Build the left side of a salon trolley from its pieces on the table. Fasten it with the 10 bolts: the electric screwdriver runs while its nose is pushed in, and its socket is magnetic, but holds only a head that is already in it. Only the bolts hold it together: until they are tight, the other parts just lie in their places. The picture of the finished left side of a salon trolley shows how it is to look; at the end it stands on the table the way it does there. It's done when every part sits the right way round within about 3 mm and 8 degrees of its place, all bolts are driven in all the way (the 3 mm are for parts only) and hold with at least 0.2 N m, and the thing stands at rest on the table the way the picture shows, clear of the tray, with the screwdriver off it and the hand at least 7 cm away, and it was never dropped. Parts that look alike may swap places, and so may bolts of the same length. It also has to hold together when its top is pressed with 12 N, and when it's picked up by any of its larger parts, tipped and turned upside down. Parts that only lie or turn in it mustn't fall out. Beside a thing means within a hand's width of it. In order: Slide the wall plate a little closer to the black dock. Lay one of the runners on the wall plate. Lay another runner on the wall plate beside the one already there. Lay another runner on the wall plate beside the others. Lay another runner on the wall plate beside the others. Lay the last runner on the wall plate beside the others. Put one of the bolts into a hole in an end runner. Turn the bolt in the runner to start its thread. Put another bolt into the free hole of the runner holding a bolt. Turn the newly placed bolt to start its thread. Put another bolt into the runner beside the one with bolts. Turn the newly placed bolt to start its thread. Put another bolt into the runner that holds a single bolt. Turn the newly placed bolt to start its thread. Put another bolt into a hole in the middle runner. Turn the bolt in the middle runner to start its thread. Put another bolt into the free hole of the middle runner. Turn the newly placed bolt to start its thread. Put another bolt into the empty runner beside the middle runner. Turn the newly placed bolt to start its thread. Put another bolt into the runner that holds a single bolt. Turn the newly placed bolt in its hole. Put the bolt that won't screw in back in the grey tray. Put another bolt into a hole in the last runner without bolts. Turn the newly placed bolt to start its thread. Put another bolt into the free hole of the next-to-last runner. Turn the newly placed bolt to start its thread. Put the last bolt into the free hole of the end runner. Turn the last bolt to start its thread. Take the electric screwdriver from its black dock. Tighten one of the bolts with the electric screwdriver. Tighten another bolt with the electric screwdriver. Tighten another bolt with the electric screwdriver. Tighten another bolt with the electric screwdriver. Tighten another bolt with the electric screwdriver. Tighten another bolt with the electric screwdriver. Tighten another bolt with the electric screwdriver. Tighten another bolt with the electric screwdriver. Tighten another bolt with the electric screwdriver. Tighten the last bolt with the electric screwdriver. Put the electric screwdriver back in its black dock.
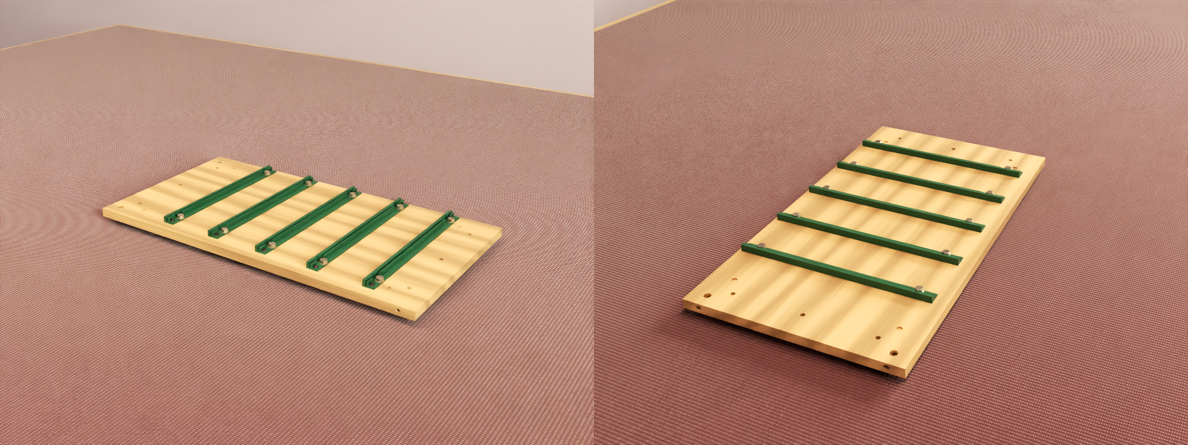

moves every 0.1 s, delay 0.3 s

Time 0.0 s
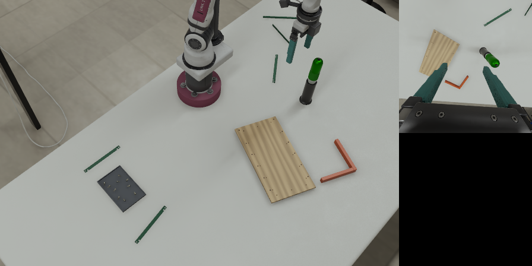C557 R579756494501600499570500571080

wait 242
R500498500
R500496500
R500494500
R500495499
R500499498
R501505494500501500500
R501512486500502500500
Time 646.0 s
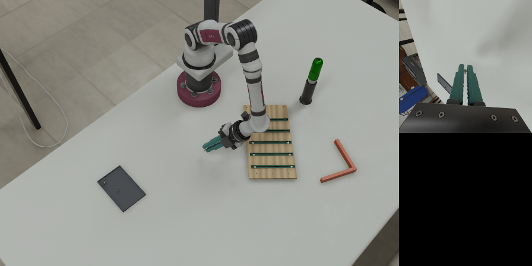C557 R510825450433574504569565468006

R525501516517461511500
R526501515517462512500
R527500515516462513500
R527500514515463514500
R528501513514464514500
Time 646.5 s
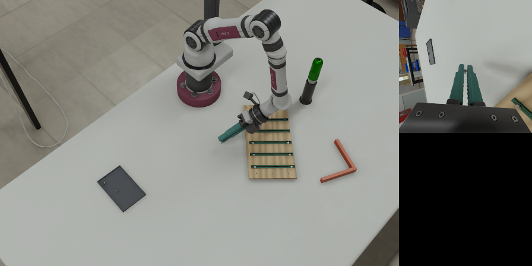C557 R523825458427563474553576537006

R528501513513465515500
R528501513511466515500
R528501512510468516500
R528501511509469516500
R528501510509470515500
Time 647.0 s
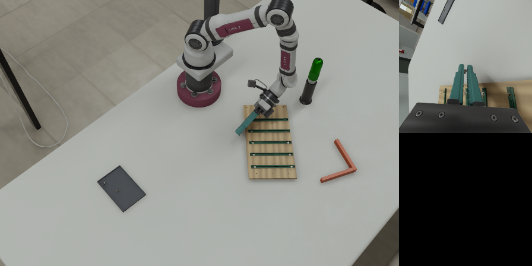C557 R538825465439554443494569572006

R528500510508472515500
R528500510506473516500
R529500510505474515500
R530500510504475515500
R529500510503476515500
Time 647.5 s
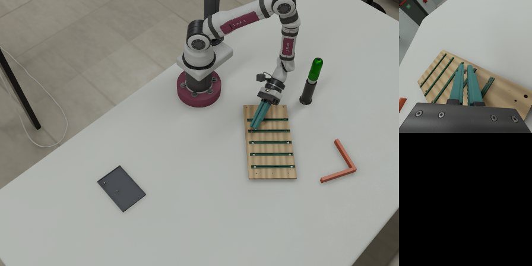C557 R551825470458550424443551565006

R528500510502476515500
R528500511502477515500
R528501511501478515500
R527501511500479514500
R524501511500482513500
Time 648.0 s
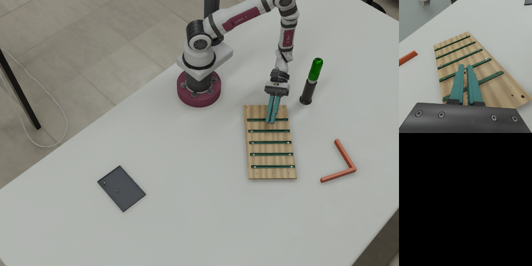C557 R568824476483546413408523530006

R520502510500485511500
R514504506499489508500
R509506503499493505500
R504505502
R502504501500499501500
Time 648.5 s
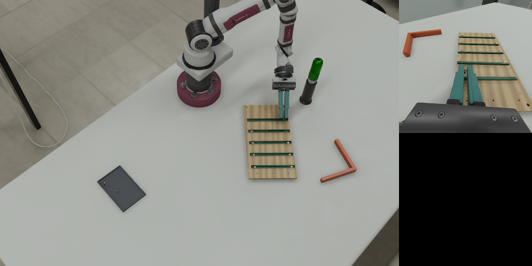C557 R579825481499544410400503502006

hold
hold
hold
hold
hold
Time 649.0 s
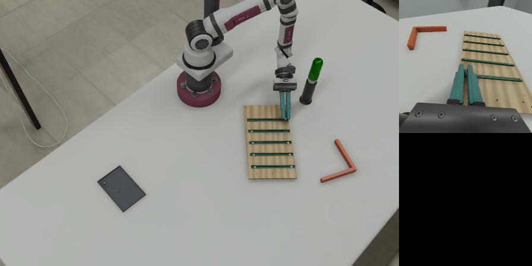C557 R581827481502543410400499498006

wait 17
R500501500498499500500
R500502501496497500500
R499502501496497500500
R499502500
R500502500
R500502500
hold
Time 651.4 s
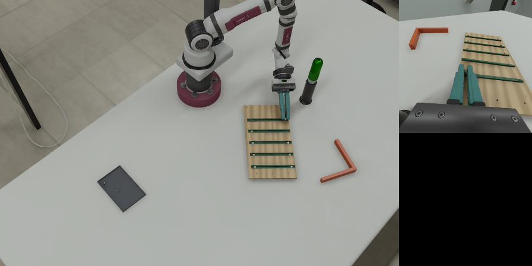C557 R581828481504539408400499495006

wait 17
R500501500
hold
R501502500
R501502500
hold
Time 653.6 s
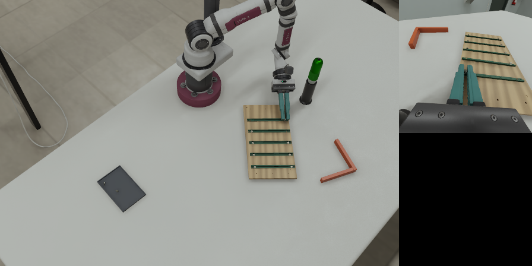C557 R581829481504539408400499495006

R500501500
R501501500
R501501501
R500501501
R499501500
hold
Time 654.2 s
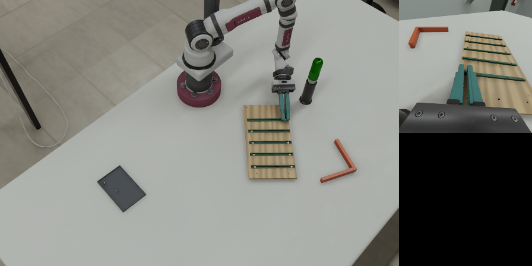C557 R581829481504539408400499495006

R499501499
R501501499
hold
R501500500
R501500501
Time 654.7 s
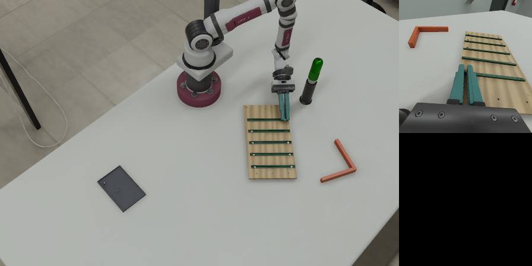C557 R581829481504539408400499495006

hold
R500501500
hold
hold
hold
hold
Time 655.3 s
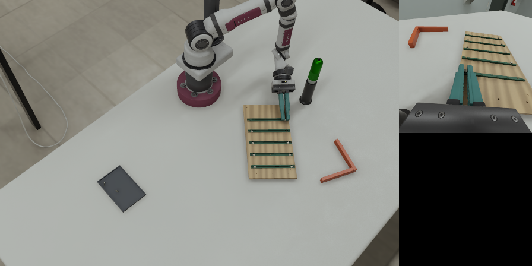C557 R581829481504539408400499495006

hold
hold
hold
hold
hold
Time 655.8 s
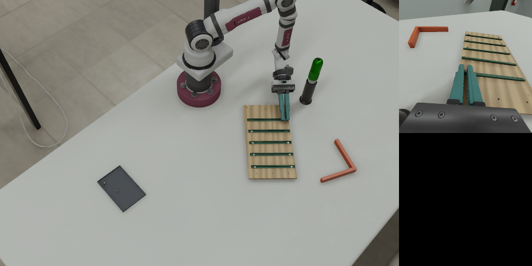C557 R581829481504539408400499495006

hold
hold
hold
hold
hold
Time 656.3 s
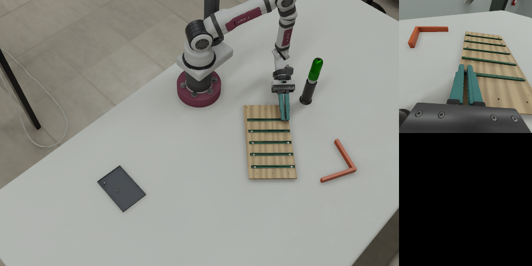C557 R581829481504539408400499495006

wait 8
R501500500501500500514
R501500500501500500507
hold
hold
hold
R500499500
R500497500
